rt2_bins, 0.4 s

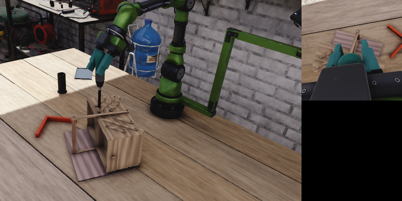R 449 -23 330, 61 1 -79, 1 -100 0, 37. Camera 1016 626 708, -71 -51 -49, -63 77 12

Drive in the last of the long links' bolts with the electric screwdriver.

0 128 129 126 128 128 128 181
